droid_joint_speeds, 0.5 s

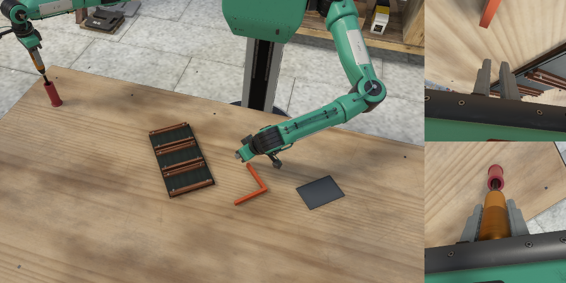R joints 63 72 -43 53 -110 101 5, 525 -798 237, 0 0 -100, -50 -87 0, 33. L joints 67 29 -81 80 101 -72 -77, 609 52 71, -23 -48 -85, 86 -50 5, 13. Torso joints 631. Base. Camera 1411 192 1122, -61 -19 -77, -30 95 0

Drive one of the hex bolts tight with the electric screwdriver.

[0.30, -0.04, 0.00, -0.04, -0.15, 0.24, -0.05, 0.79, 0.00, 0.00, 0.00, 0.00, 0.00, 0.00, 0.00, 0.88, 0.000, 0.000, 0.000, 0.000]
